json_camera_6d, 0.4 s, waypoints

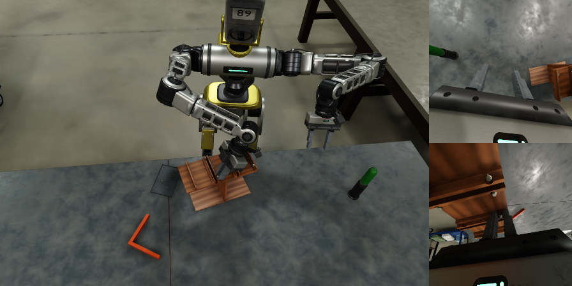R 22 114 1070, -43 72 55, 38 69 -61, 13. L 370 10 1050, -4 89 45, -100 -5 0, 50. Base. Camera 1880, 3 -62 -78
{"right": {"position": [0.022, 0.114, 1.070], "rotation": [0.819, 0.050, 0.572, 0.384, 0.693, -0.610], "gripper": 0.013}, "left": {"position": [0.370, 0.010, 1.050], "rotation": [-0.025, 0.446, -0.895, -0.999, -0.049, 0.003], "gripper": 0.050}, "base": [0.000, 0.000, 0.000]}

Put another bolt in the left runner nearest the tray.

{"right": {"position": [0.020, 0.096, 1.051], "rotation": [0.826, 0.046, 0.561, 0.380, 0.691, -0.616], "gripper": 0.013}, "left": {"position": [0.370, 0.010, 1.050], "rotation": [-0.025, 0.446, -0.895, -0.999, -0.049, 0.003], "gripper": 0.050}, "base": [0.000, 0.000, 0.000]}
